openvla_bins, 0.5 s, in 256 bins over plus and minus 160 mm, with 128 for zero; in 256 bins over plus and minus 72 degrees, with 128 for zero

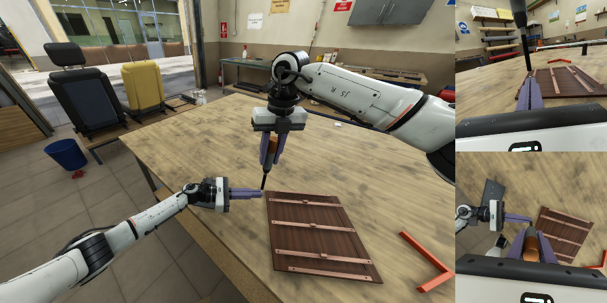R 130 26 480, 0 78 62, 100 -3 4, 30. L 120 164 589, 100 3 9, 5 63 -78, 2. Base. Camera 1339, 0 -78 -62

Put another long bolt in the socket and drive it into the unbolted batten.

128 128 128 128 128 128 1 128 125 124 128 128 128 0 128 128 128
